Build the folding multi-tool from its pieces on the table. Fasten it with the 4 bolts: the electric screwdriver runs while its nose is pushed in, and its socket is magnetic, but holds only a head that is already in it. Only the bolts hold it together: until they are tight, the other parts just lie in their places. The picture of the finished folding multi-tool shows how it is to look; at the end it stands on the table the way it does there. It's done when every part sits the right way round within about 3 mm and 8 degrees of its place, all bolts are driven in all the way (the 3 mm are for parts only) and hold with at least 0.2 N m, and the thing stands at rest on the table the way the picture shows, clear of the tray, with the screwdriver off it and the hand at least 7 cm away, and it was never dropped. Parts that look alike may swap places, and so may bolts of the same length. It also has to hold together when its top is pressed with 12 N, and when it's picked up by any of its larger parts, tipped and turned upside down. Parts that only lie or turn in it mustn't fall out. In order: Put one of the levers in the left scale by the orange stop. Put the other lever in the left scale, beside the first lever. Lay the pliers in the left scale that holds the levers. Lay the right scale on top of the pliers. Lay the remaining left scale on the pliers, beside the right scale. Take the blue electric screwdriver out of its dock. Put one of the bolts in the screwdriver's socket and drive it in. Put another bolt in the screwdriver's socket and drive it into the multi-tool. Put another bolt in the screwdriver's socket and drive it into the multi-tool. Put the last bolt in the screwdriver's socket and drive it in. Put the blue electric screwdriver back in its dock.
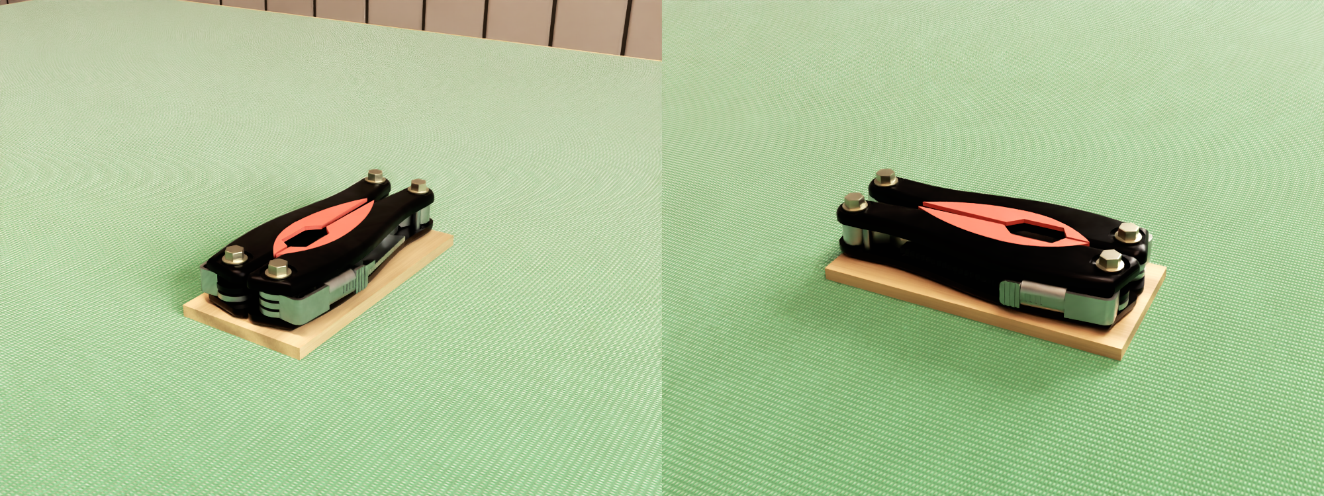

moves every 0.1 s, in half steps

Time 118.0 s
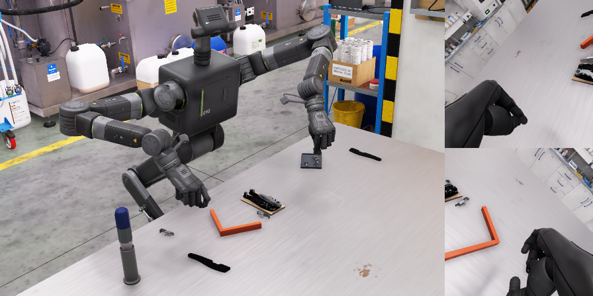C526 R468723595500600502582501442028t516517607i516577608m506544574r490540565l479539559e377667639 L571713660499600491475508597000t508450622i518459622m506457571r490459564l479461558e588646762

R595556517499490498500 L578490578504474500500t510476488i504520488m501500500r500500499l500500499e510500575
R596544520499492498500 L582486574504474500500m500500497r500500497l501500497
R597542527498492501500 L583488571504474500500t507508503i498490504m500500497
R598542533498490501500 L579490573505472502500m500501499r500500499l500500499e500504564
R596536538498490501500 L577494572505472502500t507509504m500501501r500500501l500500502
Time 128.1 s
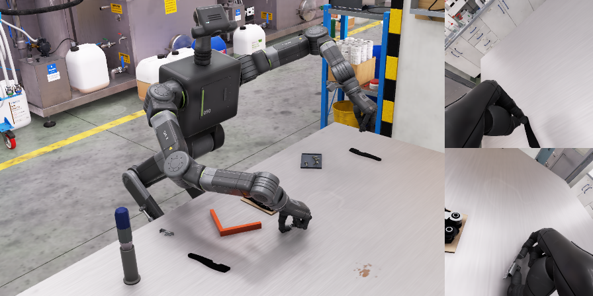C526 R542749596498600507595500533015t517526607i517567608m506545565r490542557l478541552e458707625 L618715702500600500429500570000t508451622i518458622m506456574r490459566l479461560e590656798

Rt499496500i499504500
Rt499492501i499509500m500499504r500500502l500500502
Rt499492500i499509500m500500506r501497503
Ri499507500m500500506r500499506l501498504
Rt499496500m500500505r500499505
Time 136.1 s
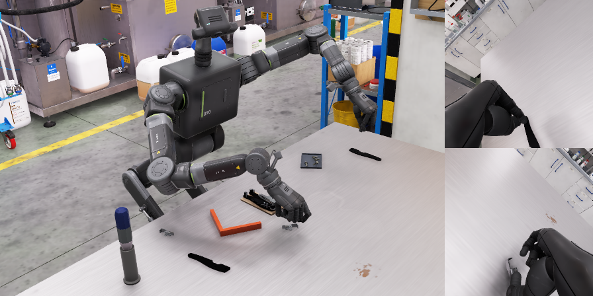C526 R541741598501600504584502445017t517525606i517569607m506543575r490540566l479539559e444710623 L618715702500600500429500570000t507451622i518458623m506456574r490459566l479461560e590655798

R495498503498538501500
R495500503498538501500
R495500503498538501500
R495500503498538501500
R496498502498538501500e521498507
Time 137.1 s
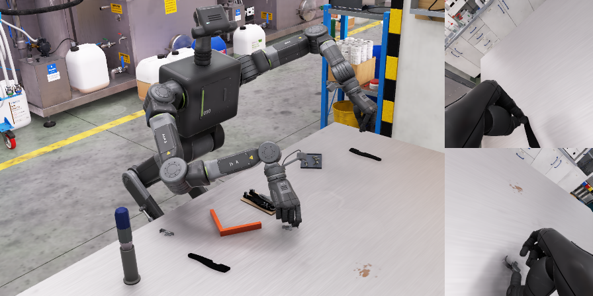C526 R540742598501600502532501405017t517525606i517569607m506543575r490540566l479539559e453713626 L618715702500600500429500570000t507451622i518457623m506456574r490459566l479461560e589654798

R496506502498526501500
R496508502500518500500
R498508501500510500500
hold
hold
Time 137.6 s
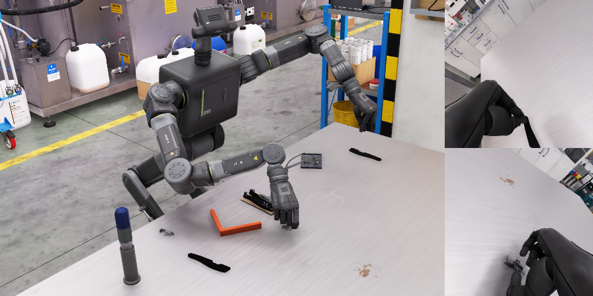C526 R539744598501600501521501402017t517525606i517569607m506543575r490540566l479539559e456714628 L618715702500600500429500570000t507451622i518457623m506456574r490459566l479461560e589654798

hold
R498498501
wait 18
R497502499
R497506499
R497510499
R496514500
R496514500
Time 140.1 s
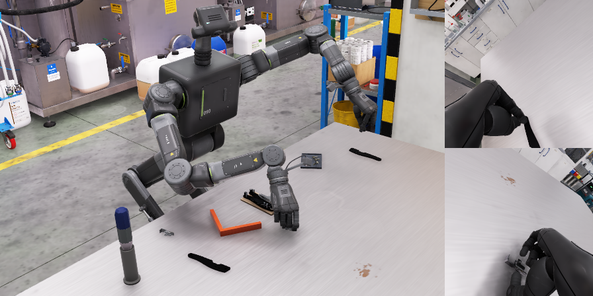C526 R539747598501600501521501402017t517525606i517569607m506543575r490540566l479539559e456715628 L618715702500600500429500570000t507451622i518457623m506456574r490459566l479461560e589654798

R496512502
R497506504
R496502506
R496498506
R495496507
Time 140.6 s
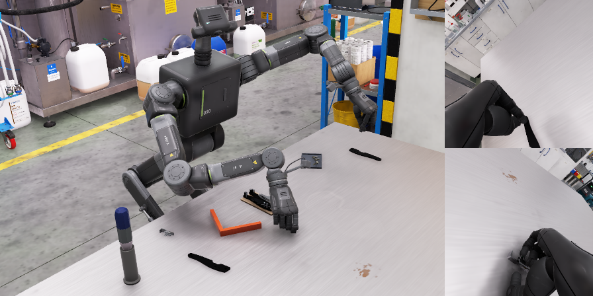C526 R539749599501600501521501402017t517525606i517569607m506543575r490540566l479539559e455716629 L618715702500600500429500570000t507451622i518457623m506456574r490459566l479461560e589654798

R495494509
R495492509
R495492509
R495492509
R498492510
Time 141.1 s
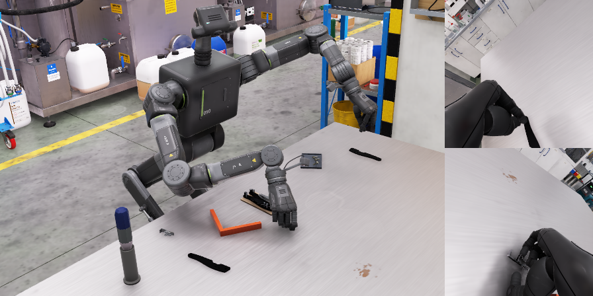C526 R538747601501600501521501402017t517525606i517570607m506543575r490540566l479539559e455716629 L618715702500600500429500570000t507451622i518457623m506456574r490459566l479461560e589654798

R498490510
R498490510
R497490508
R496490506
R496492506
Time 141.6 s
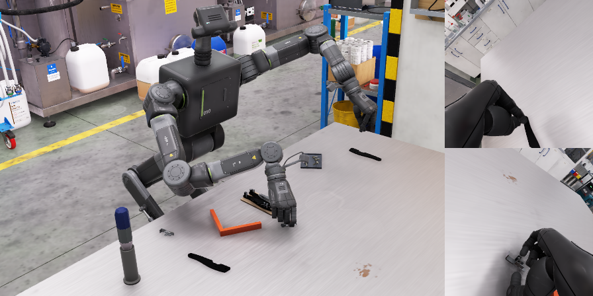C526 R538746603501600501521501402017t517525606i517570607m506543575r490540566l479540559e455716629 L618715702500600500429500570000t507451622i518457623m506456574r490459566l479461560e589654798

hold
R496498502
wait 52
R498494501
R498486501
R498478501e503486492
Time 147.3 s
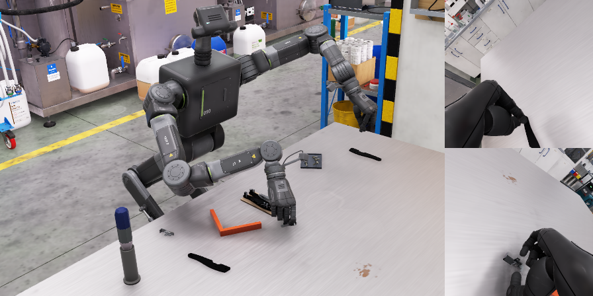C526 R538744604501600501521501402017t517525606i517570607m506543575r490540566l479539559e455716628 L618715702500600500429500570000t507451622i518457623m506456574r490459566l479461560e589654798

R497472499502496499500
R497472499504488500500t499494500i499505500
R500474500506480499500
R503480501509474496500
R502488499511468495500
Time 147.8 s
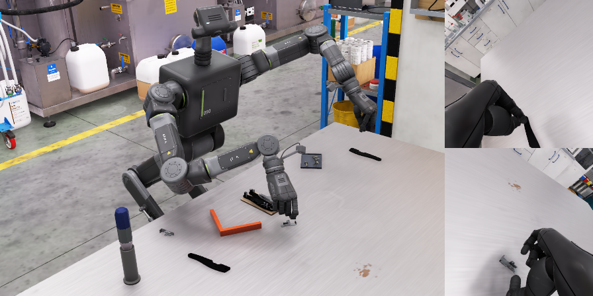C526 R538738604502600505533504406024t516519606i516574608m506543575r490540566l479539559e453713626 L618715702500600500429500570000t507451622i518457623m506456574r490459566l479461560e589654798

R499498498512464497500
R499502498513464496500
R501502497513464496500
R501500497513464494500
R502500499511462495500
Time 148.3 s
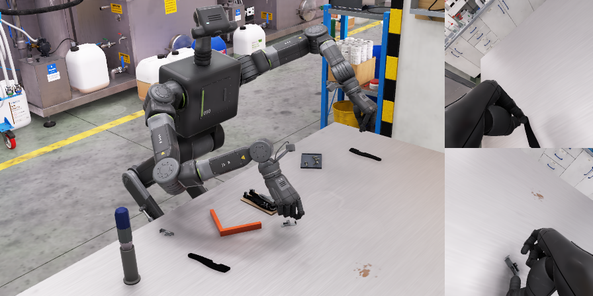C526 R539739604501599517561512422025t516519606i516575608m506543575r490540566l479539559e448712625 L618715702500600500429500570000t507451622i518457623m506456574r490459566l479461560e589654798

R500500500513464494500
R501500497513464496500
R501502497513464496500
R504500498511462495500
R502502499511462495500
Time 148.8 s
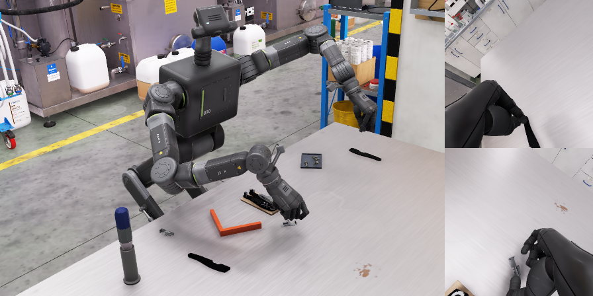C526 R539739604498596527583517447025t516519606i516575608m506543575r490540566l479539559e448711624 L618715702500600500429500570000t507451622i518457623m506456574r490459566l479461560e589654798

R501500497513464494500
R499502498513464496500
R502502499512464497500
R503504501512464497500
R502504499512464497500
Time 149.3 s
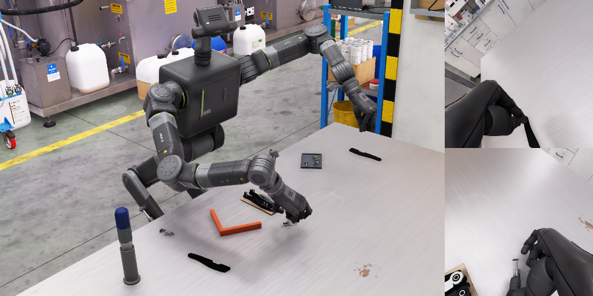C526 R540740603491593536596518478025t516519606i516575608m506543575r490540566l479539559e453709624 L618715702500600500429500570000t507451622i518457623m506456574r490459566l479461560e589654798

R502504499512462497500
R502502499512464497500
R503504501512466497500
R501508502509470496500
R501508502507474497500
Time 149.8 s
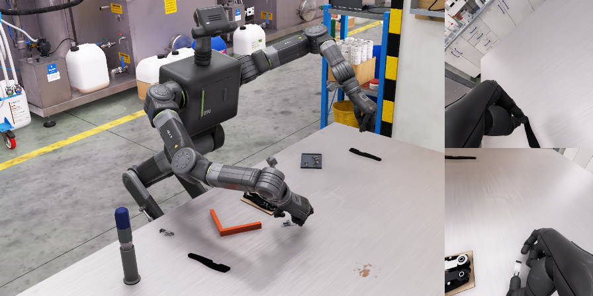C526 R540742603482589541598515510025t516519606i516575608m506543575r490540566l479539559e465703626 L618715702500600500429500570000t507451622i518457623m506456574r490459566l479461560e589654798

R498508501505484497500
R500506500504490498500
R498506501
hold
hold
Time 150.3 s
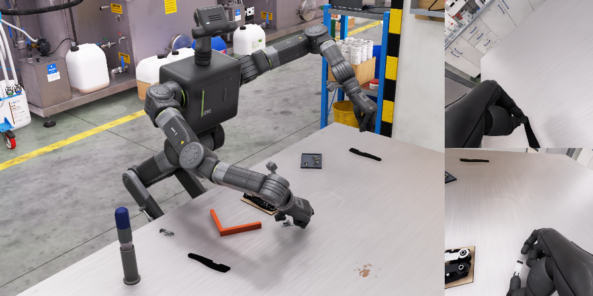C526 R541744603480588542597513519025t516519606i516575608m506543575r490540566l479539559e471700627 L618715702500600500429500570000t507451622i518457623m506456574r490459566l479461560e589654798

hold
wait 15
R496500502
R496504502
R496510500
R497514499
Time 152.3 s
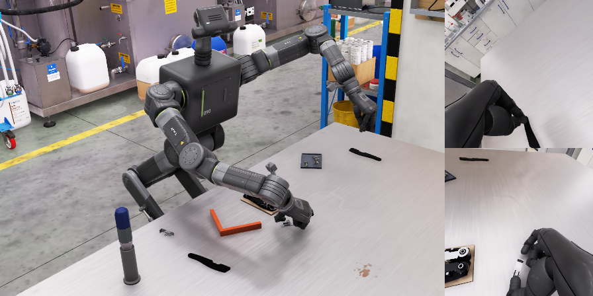C526 R540745603480588542597513519025t516519606i516575608m506543575r490540566l479539559e471701628 L618715702500600500429500570000t507451622i518457623m506456574r490459566l479461560e589654798

R497514499
R498510501
hold
hold
Rt500501500i500498500
Rt501504500i501495500
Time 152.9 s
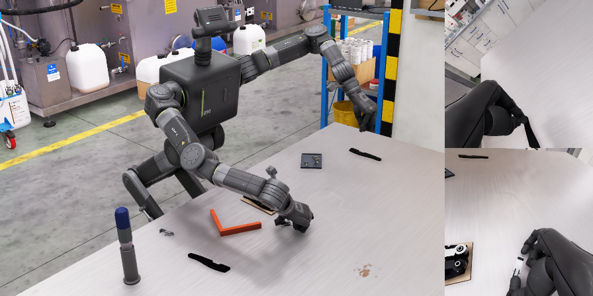C526 R541748603480588542597513519025t516519606i516574608m506543575r490540566l479539559e471701628 L618715702500600500429500570000t507451622i518457623m506456574r490459566l479461560e589654798

hold
Rt501504500i501495500
Ri500495500
Ri500495500
Rt500503500i500495500
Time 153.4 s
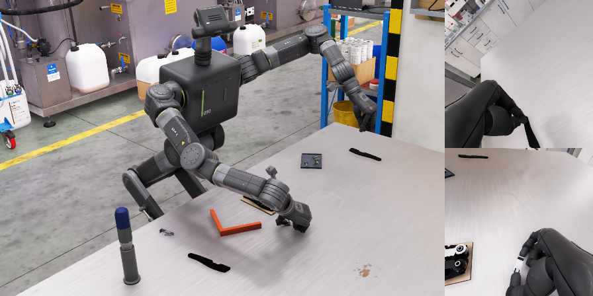C526 R541748603480588542597513519016t517524606i517567608m506543575r490540566l479539559e471701628 L618715702500600500429500570000t507451622i518457623m506456574r490459566l479461560e589654798

Rt500503500i501495500
Rt500504500i500495500
Rt500501500i500499499
R496500502t500503499i501496498m500500498r500501498l500500498
Rt500504498i501495497m500500497r500500497
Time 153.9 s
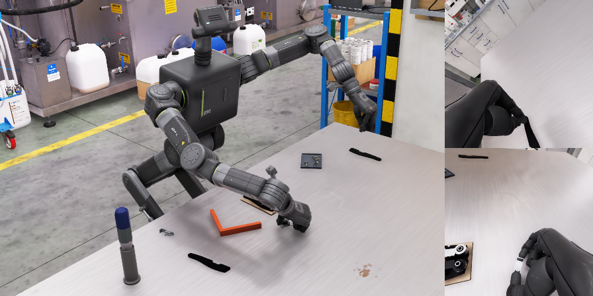C526 R541748603480588542597513519013t517526607i517565608m506543574r490540566l479540559e471701628 L618715702500600500429500570000t507451622i518457623m506456574r490459566l479461560e589654798

Rt500505498i501494497m500500497l500500497
Rm500500497r500500497
Rm500500497r500500497l501500498
Rm500500497r500500497l501501498
Rm500500497r500500497l501501498
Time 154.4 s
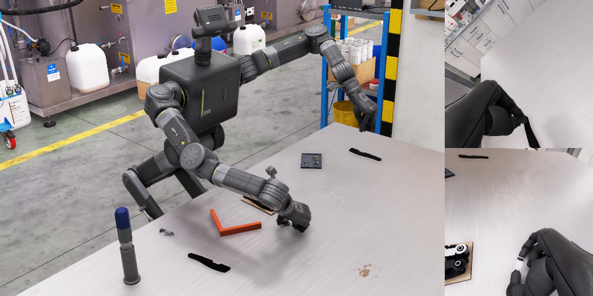C526 R540748603480588542597513519012t518527607i517565608m506543569r490540561l479540555e471701628 L618715702500600500429500570000t507451622i518457623m506456574r490459566l479461560e589654798

Rm500500497l500500498
Rm500500497r500501497l500500498
Rm500500497l500500498
Rm500500497r500501498l500501498
Rm500501498r500501498
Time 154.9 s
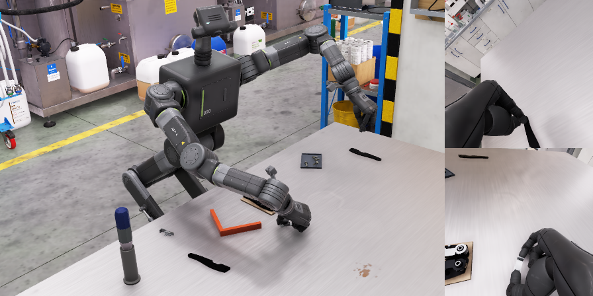C526 R540748603480588542597513519013t518527607i517565608m506544564r490541557l479541552e471701628 L618715702500600500429500570000t507451622i518457623m506456574r490459566l479461560e589654798

Rl500501499
Rm500501499r499501499
Rm500501499r499501499
hold
Rt498503498r500501499
hold
hold
Rr500501500
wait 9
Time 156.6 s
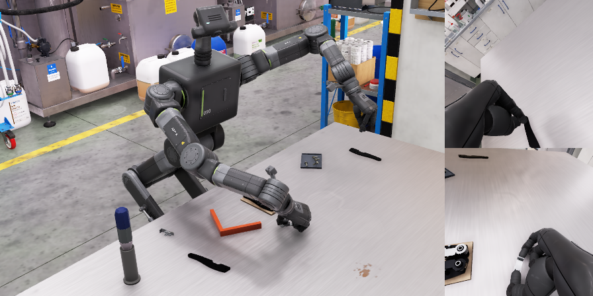C526 R540748603480588542597513519013t518527607i517565608m506545563r490543556l478542551e471701628 L618715702500600500429500570000t507451622i518457623m506456574r490459566l479461560e589654798

R498496501498502501500
R496492502
R494486501496504502500
R496480500491508504500
R497478499486514507500
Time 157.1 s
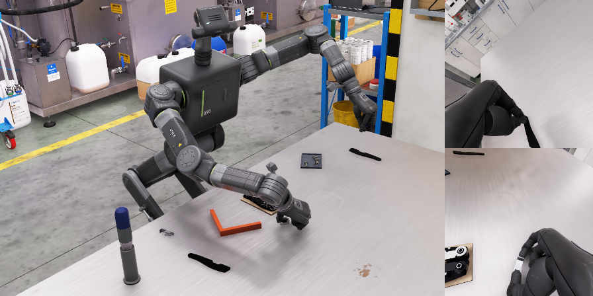C526 R540745602479590539598517514013t517527606i517565608m506545563r490543556l478542551e468703627 L618715702500600500429500570000t507451622i518457623m506456574r490459566l479461560e589654798

R498480496480520510500
R496486495477524513500e467502487
R495490494476526514500
R494490492473526513500
R494492492473526513500
